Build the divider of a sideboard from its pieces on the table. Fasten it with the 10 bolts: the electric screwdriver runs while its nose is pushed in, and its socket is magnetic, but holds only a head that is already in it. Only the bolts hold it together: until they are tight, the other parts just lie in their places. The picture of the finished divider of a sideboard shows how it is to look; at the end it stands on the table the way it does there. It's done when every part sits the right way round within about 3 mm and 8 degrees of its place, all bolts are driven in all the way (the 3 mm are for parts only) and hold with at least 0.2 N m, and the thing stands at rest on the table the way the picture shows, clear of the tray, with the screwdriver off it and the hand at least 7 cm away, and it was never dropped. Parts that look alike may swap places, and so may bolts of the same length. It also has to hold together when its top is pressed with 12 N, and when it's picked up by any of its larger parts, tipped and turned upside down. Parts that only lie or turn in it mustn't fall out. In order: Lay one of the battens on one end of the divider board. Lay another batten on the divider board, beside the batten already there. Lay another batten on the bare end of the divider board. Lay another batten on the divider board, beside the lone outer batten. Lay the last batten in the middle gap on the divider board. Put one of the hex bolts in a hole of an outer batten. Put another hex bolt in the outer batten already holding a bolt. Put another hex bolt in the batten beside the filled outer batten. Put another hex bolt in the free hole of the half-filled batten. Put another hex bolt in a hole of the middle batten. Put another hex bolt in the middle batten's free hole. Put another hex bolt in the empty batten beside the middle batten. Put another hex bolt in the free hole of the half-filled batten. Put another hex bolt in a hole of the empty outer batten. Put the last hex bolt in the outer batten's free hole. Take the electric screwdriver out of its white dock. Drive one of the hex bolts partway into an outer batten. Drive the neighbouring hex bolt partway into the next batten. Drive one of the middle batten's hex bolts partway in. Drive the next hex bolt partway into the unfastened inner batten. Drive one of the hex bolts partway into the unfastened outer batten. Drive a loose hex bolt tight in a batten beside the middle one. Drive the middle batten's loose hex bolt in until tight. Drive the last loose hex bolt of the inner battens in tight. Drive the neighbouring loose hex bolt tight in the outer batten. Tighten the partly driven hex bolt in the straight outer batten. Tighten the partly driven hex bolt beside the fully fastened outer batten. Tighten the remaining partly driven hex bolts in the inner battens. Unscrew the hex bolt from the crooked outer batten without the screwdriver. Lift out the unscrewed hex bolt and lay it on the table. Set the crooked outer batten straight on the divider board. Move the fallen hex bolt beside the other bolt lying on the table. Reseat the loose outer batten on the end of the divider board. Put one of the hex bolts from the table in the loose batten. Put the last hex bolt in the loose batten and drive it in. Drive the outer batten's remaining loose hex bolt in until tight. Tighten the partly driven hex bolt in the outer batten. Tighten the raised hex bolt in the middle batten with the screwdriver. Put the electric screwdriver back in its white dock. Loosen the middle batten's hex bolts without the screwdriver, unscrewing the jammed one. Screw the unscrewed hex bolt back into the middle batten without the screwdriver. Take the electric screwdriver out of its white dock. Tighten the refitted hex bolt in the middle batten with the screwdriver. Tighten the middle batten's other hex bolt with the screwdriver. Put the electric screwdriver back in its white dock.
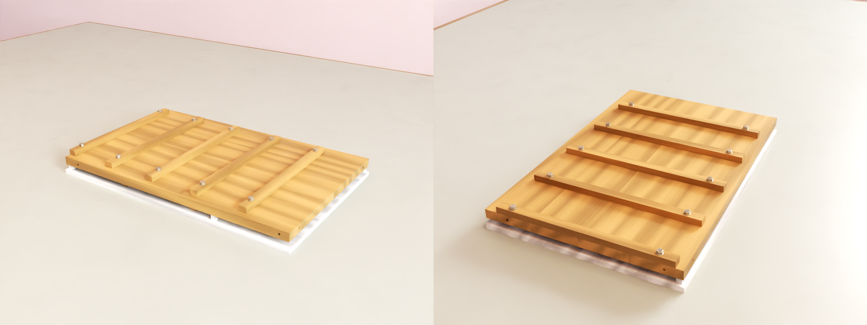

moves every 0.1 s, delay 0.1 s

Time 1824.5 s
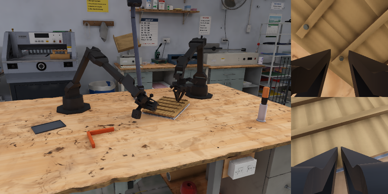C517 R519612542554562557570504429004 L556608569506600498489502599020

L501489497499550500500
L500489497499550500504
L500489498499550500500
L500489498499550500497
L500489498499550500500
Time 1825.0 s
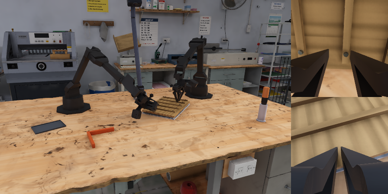C517 R519612542554562557570504429004 L557608569506600498565498576023

L500489498499550500500
L500489497499551500500
L500489497499551500500
L500489497499550500500
L501489497499550500500
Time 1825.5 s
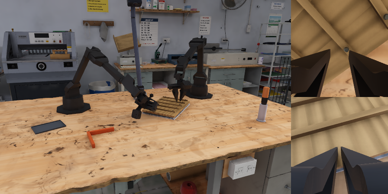C517 R519612542554562557570504429004 L557608569506600497598495518021

L501489497500550500504
L501489497500550500500
L500489498500550500500
L500489498500550500497
L500489499500550500500
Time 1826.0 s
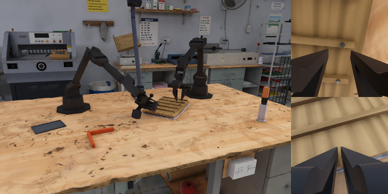C517 R519612542554562557570504429004 L558608569505600497580494440022

L500489499500550500500
L500489499500550501500
L500489498500550501500
L500489498500550500500
L500489498499549500500
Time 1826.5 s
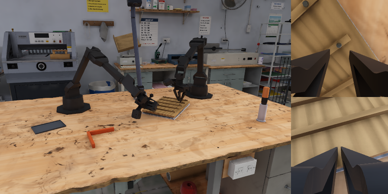C517 R519612542554562557570504429004 L558608569505600498524496403022

L500489498499550500500
L500489498500550500504
L500489498500550500500
L501489498500550500500
L501489498500550500497
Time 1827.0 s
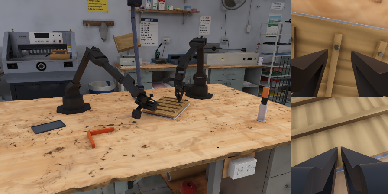C517 R519612542554562557570504429004 L558608569505600498446501416026

L501489498500550500500
L501489499500550500500
L501489499500550500500
L501489499500550500500
L501490499500549500500
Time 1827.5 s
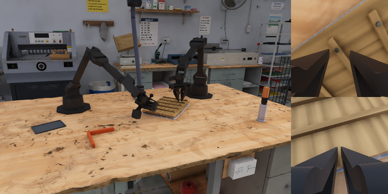C517 R519612542554562557570504429004 L559608569505600498403504476023

L501490499500547500504
L500494499500539500500
L500500499501528500500
L500503499500516500497
L500504499500508500500
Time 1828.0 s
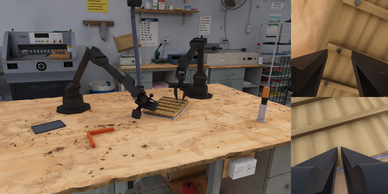C517 R519612542554562557570504429004 L559608570505600498404506528024

hold
hold
hold
hold
hold
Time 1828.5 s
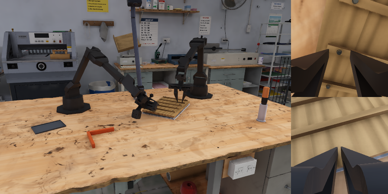C517 R519612542554562557570504429004 L559610570506600498405506531024

hold
hold
hold
hold
hold
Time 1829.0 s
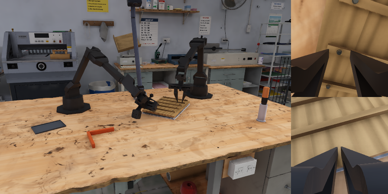C517 R519612542554562557570504429004 L559610570506600498405506531024

hold
hold
hold
hold
hold
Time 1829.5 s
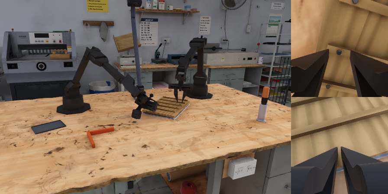C517 R519612542554562557570504429004 L559610570506600498405506531024

hold
hold
hold
hold
hold
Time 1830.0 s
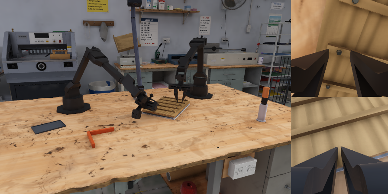C517 R519612542554562557570504429004 L559610570506600498405506531024

hold
hold
hold
hold
hold
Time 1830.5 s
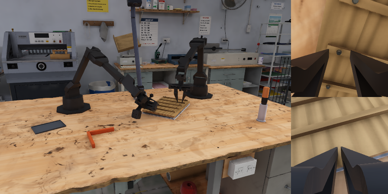C517 R519612542554562557570504429004 L559610570506600498405506531024

hold
hold
hold
hold
hold
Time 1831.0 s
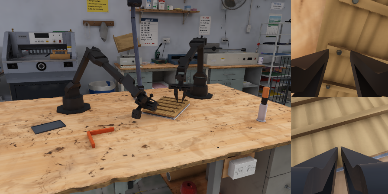C517 R519612542554562557570504429004 L559610570506600498405506531024

hold
hold
hold
hold
hold
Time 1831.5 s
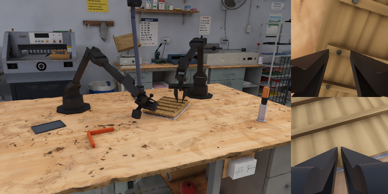C517 R519612542554562557570504429004 L559610570506600498405506531024

hold
hold
hold
hold
hold
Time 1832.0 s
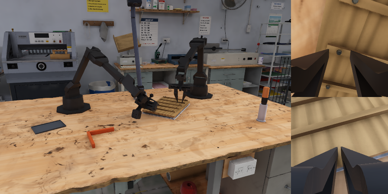C517 R519612542554562557570504429004 L559610570506600499405506531024

hold
hold
hold
hold
hold
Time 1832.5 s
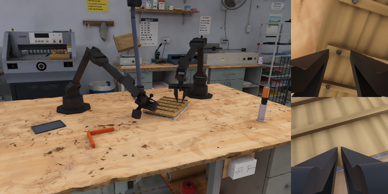C517 R519612542554562557570504429004 L559610570506600499405506531024

hold
hold
hold
hold
hold
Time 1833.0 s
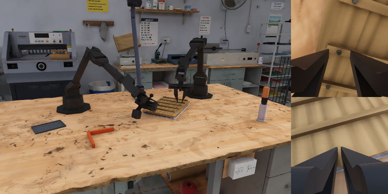C517 R519612542554562557570504429004 L559610570506600499405506531024

hold
hold
hold
hold
hold
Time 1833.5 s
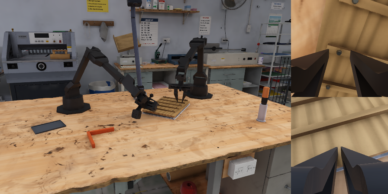C517 R519612542554562557570504429004 L559610570506600499405506531024

hold
hold
hold
hold
hold
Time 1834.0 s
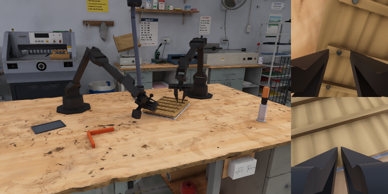C517 R519612542554562557570504429004 L559610570506600499405506531024

R496509500499499502500
R497504499499499501500
R498500499499499500500
R499496499
R501492498499500499500
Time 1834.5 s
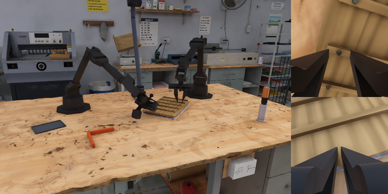C517 R519612542554562557571504429004 L559610570506600499405506531024

R502487498499500498500
R504483497498500497500
R505479497498500496500
R505474497
R505468498
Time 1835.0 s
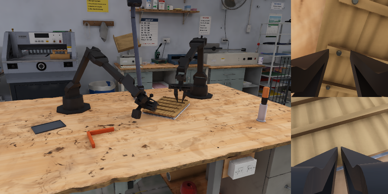C517 R519612542553562558571505429004 L559610570506600499405506531024

R505463498498500495500
R505461498
R505466498
hold
hold
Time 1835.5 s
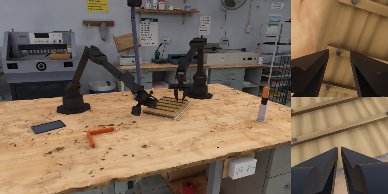C517 R519607542554562558570505429004 L559610570506600499405506531024

hold
hold
hold
hold
hold
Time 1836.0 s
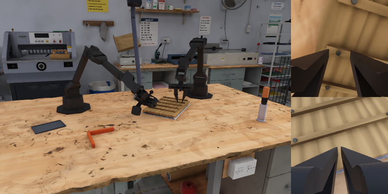C517 R519607542553562558571505429004 L559610570506600499405506531024

hold
R505481499498500496500
R505487500499499497500
R506491502500499498500
R509492505500498498500
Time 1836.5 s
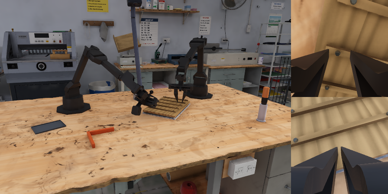C517 R519606542553562558571505429004 L559610570506600499405506531024

R511494509500497498500
R513494511499496498500
R513494511
R512497508499497497500
R509501505
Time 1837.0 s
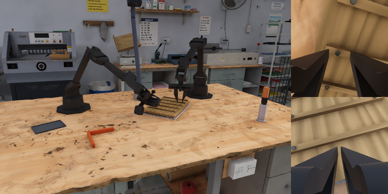C517 R522607545552562559573505432004 L559610570506600499405506531024

R506504503500499498500
R504505501
R504503501
R504501501
R503499501500501499500
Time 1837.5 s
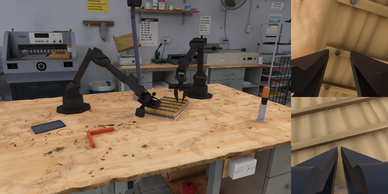C517 R522611546551561560574504433004 L559610570506600499405506531024

R502499501
R501501500499501500500
R499504500499500501500
R498507500
R497509500499500502500
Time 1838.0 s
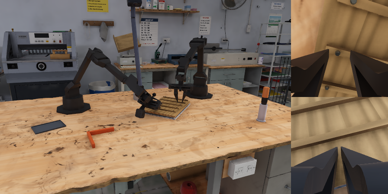C517 R523612546551562560573504432004 L559610570506600499405506531024

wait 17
L499498498499500500503
L499500499
L500502499499500500493
L500503499
L500504499499500501493
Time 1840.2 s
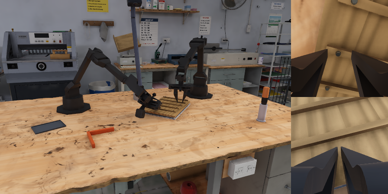C517 R523612546552562559573504432004 L560610570506600499405506531023

L500504499
L501505499499501501497
L501505499
L501504498
L500503498
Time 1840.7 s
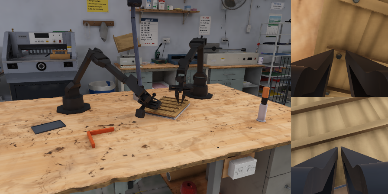C517 R523612546552562559573504432004 L560613570506600498405506532013

L500500498
L498496498499500501500
L497494498498500502503
hold
hold
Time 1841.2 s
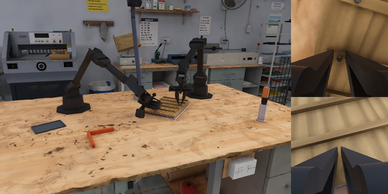C517 R523612546552562559573504432004 L560614570506600498405506532013

L498493498498500501496
hold
hold
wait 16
L498493498499499501495
L498493498498497501500
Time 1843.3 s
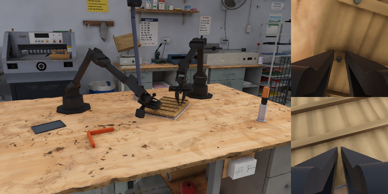C517 R523612546552562559573504432004 L560614570505600498405506531012

L498493498498493501500
L497493498498482502497
L497494498497469502500
L497493498496453503500
L497493498496441503500
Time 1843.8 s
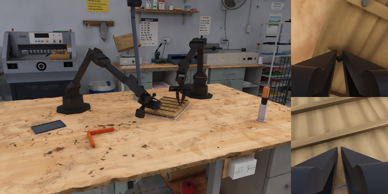C517 R523612546552562559573504432004 L560614570506600498401506514006

L497493498495434503500
L496493498495432504500
L496493498495432504500
L495493498495432504500
L494493498494432504500
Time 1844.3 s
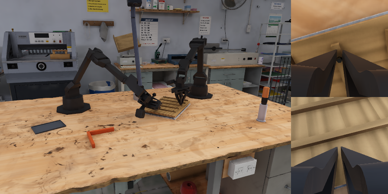C517 R523612546552562559573504432004 L561614570506600498430503429006

L494493498494431504500
L494493497494432504500
L494493496493432504500
L494493496493432504500
L494493495493431504500
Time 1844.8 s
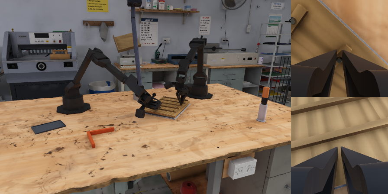C517 R523612546552562559573504432004 L561614571506600499524498403006

L494493495493432504500
L494493495493431504500
L495493494493431504500
L495493494493432504500
L496493494493432504500
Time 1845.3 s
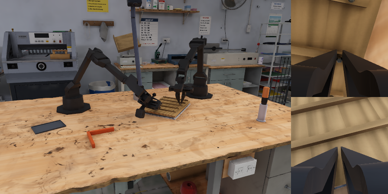C517 R523612546552562559573504432004 L560614571506600499595494470006

L496493494493432504500
L497493494493431504500
L497493494493431504500
L498493494494431504500
L498493494494432503500
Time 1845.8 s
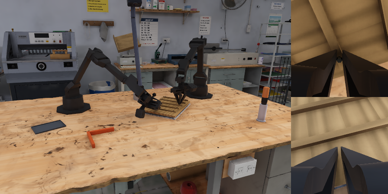C517 R523612546552562559573504432004 L560614571506600499576497565006

L499493495494431503500
L499493495494431503500
L499493495495431503500
L499493496495434503522
L499493496496452503500
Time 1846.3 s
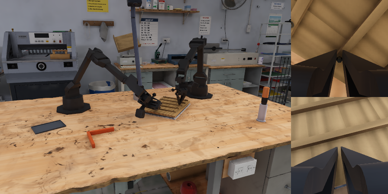C517 R523612546552562559573504432004 L559614570505600498484503599006

L499493496497474502500
hold
hold
hold
hold
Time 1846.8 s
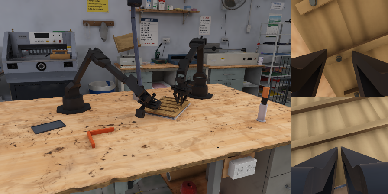C517 R523612546552562559573504432004 L560614570505600498445505584028

hold
hold
hold
hold
hold
hold
hold
hold
hold
hold
hold
hold
hold
hold
hold
hold
hold
L499493497
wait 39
L499493497498503501500
L498493497499521501500
L498493497500543500500
L498493497501560499500
L499493497501565499500
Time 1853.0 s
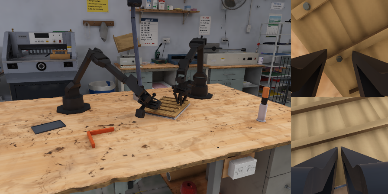C517 R523612546552562559573504432004 L560614570505600498473504596028

L499493497501567499500
L498493497501567499500
L498493497501567499500
L498493497501567499500
L498493497501567499500
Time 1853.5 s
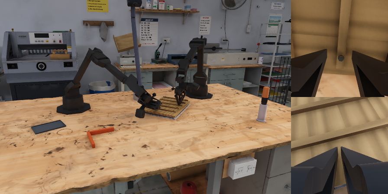C517 R523612546552562559573504432004 L560614570505600498557499582028

L498493497501567499500
L498493497501567499500
L498493497501567499500
L498493497502568499500
L498493497502567499500
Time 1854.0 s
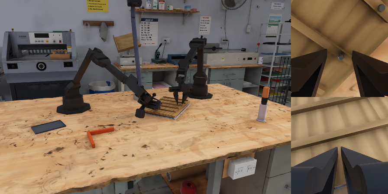C517 R523612546552562559573504432004 L560614570505600498599494486028

L498493497502567499500
L498493497501567500500
L498493496501567500500
L498493496501567500500
L498493497501566499500
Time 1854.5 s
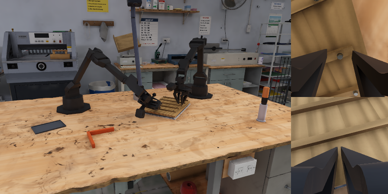C517 R523612546552562559573504432004 L560614570505600498549496413028

L498493497501566499500
L498493497501566499500
L498493497502568499500
L498493497502568499500
L498493497502568499484
